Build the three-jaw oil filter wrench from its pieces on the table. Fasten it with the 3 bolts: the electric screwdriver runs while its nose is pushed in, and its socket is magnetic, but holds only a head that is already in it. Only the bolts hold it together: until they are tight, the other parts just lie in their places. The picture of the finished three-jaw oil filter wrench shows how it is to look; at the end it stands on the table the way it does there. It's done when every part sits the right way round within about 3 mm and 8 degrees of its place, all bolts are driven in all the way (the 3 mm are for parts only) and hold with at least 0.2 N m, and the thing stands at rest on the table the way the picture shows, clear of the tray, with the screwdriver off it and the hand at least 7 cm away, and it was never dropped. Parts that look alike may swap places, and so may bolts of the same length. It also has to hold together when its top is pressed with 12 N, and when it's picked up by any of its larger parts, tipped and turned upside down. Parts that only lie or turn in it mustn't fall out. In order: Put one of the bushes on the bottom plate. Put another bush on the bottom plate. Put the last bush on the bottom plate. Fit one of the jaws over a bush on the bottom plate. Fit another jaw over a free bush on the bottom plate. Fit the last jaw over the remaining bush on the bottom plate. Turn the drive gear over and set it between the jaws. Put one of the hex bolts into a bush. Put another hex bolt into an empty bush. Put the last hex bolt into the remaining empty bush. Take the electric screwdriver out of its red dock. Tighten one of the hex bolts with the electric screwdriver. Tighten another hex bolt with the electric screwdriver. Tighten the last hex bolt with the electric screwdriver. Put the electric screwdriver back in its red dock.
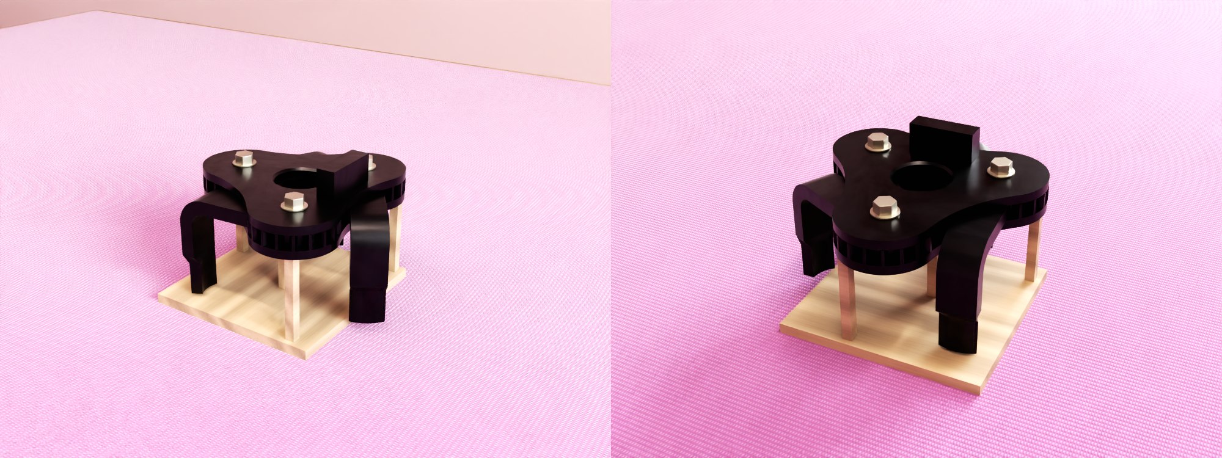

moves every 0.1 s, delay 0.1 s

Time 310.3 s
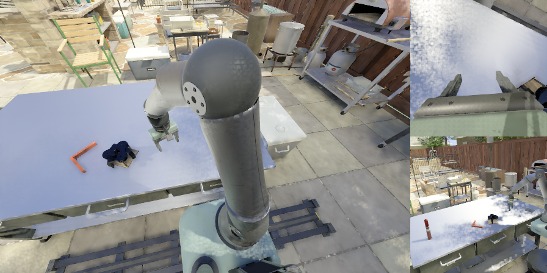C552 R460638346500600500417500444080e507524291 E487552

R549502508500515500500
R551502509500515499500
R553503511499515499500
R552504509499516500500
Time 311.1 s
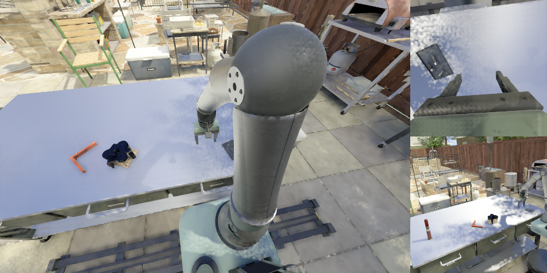C552 R505641354500600499401500488080e520521290 E487552

R551503508500515500500
R550505508500515500500
R547507508500514499500
R538510506500511499500
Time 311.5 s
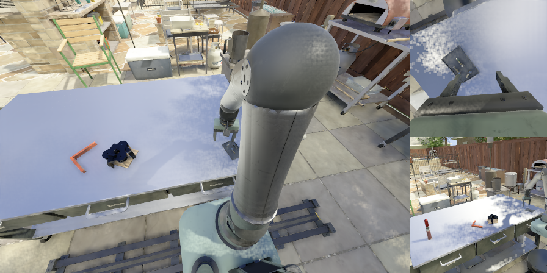C552 R527643358499600499401499511080e524522294 E487552

R526514506500507500500
R514514504500504500500
R505511501
hold
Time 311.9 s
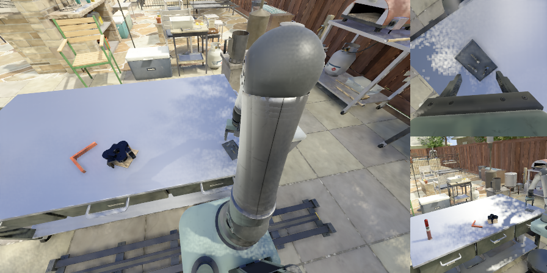C552 R537648360499600499402499521080e524524300 E487552

R500502500
hold
hold
hold
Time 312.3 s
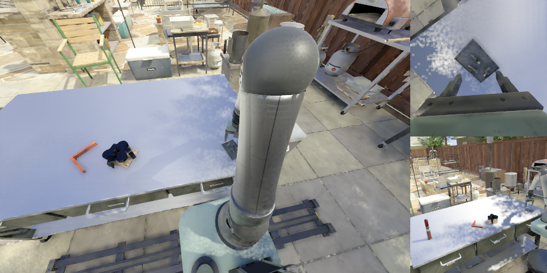C552 R537649360499600499402500521080e524524301 E487552

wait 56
R499500500500501500500
R497500500500504500500
R495501500500509500460e493501500
R490501499500516500460
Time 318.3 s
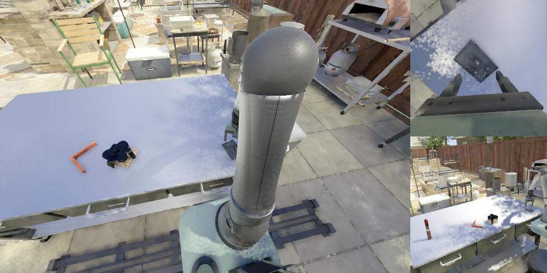C552 R536649360499600499404500527066e522524301 E487552

R485501498500521500460
R485501498500523500482
R487502499500522500500
R490502500500517500500
